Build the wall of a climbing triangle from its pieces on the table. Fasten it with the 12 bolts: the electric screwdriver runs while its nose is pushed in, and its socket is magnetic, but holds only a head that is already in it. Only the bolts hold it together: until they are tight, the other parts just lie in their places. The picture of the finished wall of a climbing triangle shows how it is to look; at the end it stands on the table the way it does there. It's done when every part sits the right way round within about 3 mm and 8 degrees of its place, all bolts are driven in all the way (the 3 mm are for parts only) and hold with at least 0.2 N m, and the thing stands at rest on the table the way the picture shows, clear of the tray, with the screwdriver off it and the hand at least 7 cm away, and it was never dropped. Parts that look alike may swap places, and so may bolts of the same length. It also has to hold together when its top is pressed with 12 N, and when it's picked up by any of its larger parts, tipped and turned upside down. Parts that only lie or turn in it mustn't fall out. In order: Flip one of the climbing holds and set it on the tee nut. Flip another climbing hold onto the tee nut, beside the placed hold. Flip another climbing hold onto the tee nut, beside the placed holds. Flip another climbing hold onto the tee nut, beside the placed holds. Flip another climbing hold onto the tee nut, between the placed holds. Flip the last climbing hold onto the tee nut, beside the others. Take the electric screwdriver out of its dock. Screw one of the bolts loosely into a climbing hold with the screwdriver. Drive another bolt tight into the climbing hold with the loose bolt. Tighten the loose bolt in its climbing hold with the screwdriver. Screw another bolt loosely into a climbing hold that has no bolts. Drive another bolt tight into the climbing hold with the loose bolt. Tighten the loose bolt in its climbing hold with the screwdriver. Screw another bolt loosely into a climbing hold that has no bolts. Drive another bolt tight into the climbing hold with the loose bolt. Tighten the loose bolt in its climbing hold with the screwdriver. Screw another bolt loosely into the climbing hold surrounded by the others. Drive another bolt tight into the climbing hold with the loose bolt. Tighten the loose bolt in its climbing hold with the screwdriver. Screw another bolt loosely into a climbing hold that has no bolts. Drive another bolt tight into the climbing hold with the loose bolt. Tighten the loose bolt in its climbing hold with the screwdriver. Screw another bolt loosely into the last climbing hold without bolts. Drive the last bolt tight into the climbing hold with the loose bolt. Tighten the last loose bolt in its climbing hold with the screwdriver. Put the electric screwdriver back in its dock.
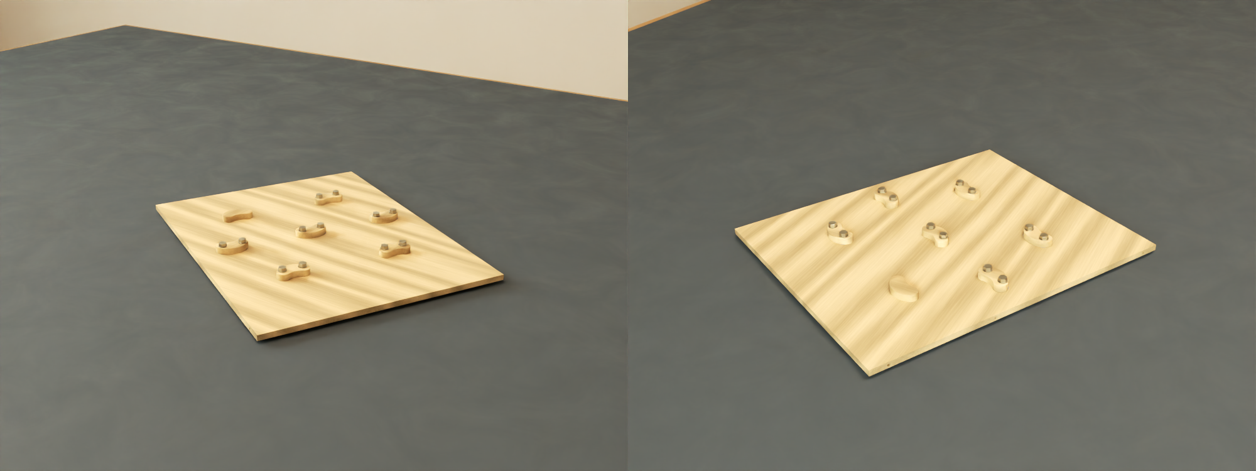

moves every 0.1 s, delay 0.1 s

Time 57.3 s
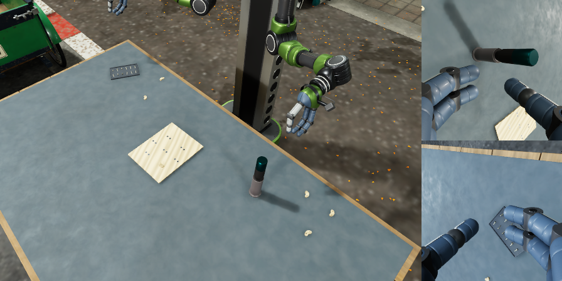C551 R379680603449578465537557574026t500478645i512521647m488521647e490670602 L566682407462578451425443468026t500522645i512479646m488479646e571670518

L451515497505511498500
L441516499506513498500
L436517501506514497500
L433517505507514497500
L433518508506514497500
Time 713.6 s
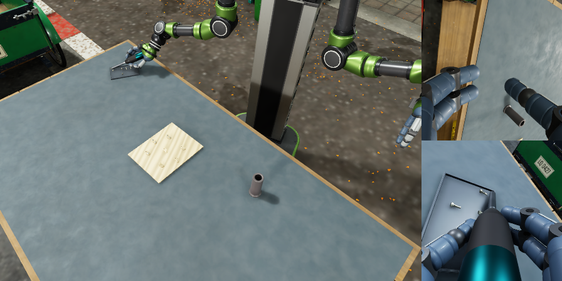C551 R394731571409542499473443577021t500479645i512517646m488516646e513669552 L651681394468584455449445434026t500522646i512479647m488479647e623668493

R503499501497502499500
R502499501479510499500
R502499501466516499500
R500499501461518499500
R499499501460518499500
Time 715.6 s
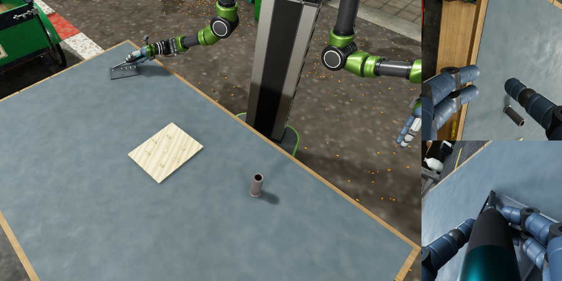C551 R395729571410543499532569565021t500479645i512517646m488516646e514669551 L651681394468584455449445434026t500522646i512479647m488479647e623668493

R497477502508488489500
R493473501512481483500
R489469501516476478500
R484467499519471473500
R479467498522469470500
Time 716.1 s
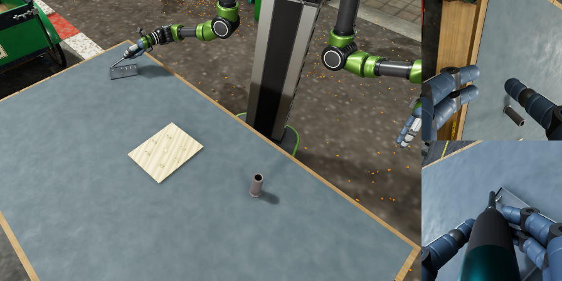C551 R393721570418556488528557577021t500479645i512517646m488516646e514669552 L651682394468584455449445434026t500522646i512479647m488479647e623668493

R475467494523467467500
R472468489524466467500
R470470483524466466500
R470474478524466467500
R470477473523467468500
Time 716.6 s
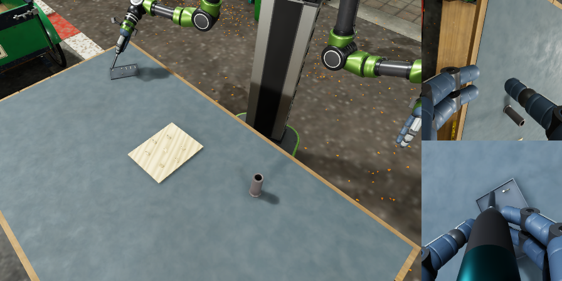C551 R384710566456588482506524597021t500479645i512517646m488516646e490665561 L651681394468584455449445434026t500522646i512479647m488479647e623668493

R472480472521469471500
R477484474517475476500
R484487480512481482500
R492491487507488489500
hold
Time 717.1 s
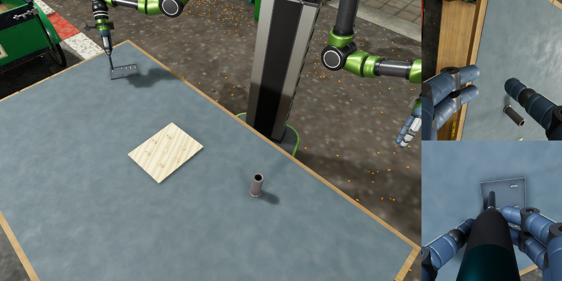C551 R375705557496600497473502596021t500479645i512517646m488516646e457648561 L651681394469584455449445434026t500522646i512479647m488479647e623668493

hold
hold
hold
hold
hold
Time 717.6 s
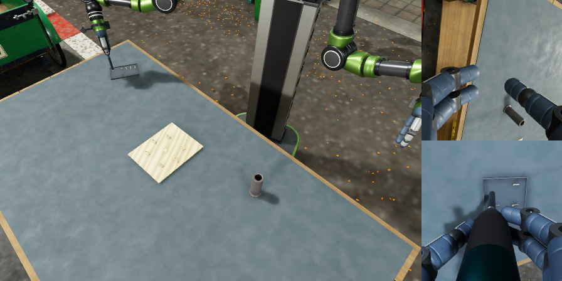C551 R374704555501600500468500595021t500479645i512517646m488516646e453644560 L651681394469584455449445434026t500522646i512479647m488479647e623668493

hold
hold
hold
hold
hold
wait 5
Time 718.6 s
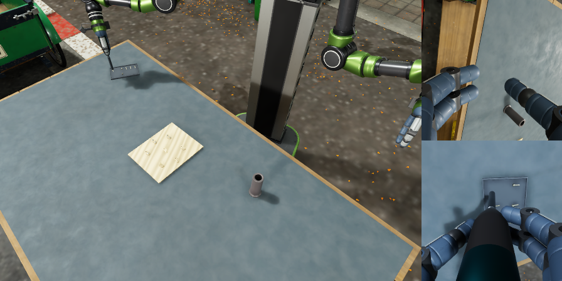C551 R374704555501600500468500595021t500479645i512517646m488516646e453644560 L651681394469584455449445434026t500522646i512479647m488479647e623668493

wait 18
Rt500520492
hold
hold
hold
hold
R505498494500501501500
R509498485
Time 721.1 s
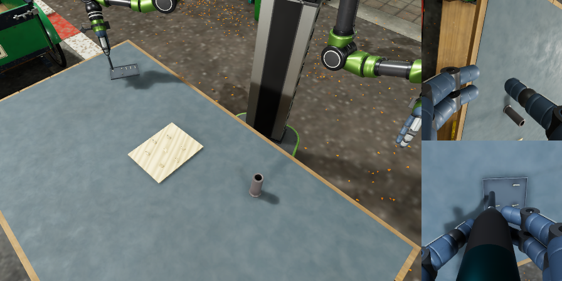C551 R374704555501600500468500595021t500479645i512517646m488516646e453644560 L651681394469584455449445434026t500522646i512479647m488479647e623668493

R517498471500502500500
R523498459500502500500
R529498448500503500500
R532499441500504500500
R534499436500504500500
